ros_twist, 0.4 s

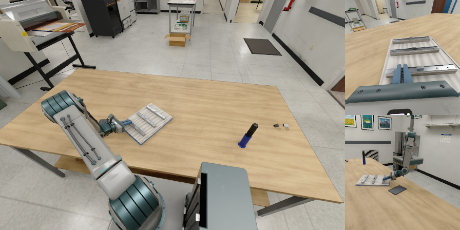R 342 -494 47, -48 -77 -41, -85 52 0, 5. Base. Head -80 47. Camera -63 71 784, 12 -67 -73, -98 -17 0

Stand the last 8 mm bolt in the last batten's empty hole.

twist: {linear: {x: 0.000, y: 0.000, z: -0.001}, angular: {x: 0.00, y: 0.00, z: 0.00}}
gripper: {position: 0.019}
cmd_vel: {linear: {x: 0.000, y: 0.000}, angular: {z: 0.000}}
head: {pan: 0.00, tilt: 0.00}
